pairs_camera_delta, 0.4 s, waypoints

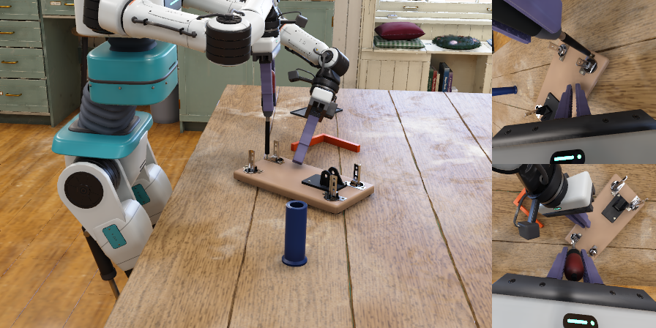R 58 -147 1616, 6 94 35, -19 35 -92, 32. L 129 -14 1618, -35 93 -15, 0 16 99, 9. Base. Camera 619, 1 -93 -36

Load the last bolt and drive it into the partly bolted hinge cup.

R: position x=+4 y=+1 z=-2 rotation rx=+0.1 ry=-0.4 rz=+0.3 grip=-32 | L: position x=+0 y=+2 z=+1 rotation rx=+0.0 ry=+0.0 rz=-0.1 grip=+1 | base forward=-1 left=+0 turn_left=+0.0
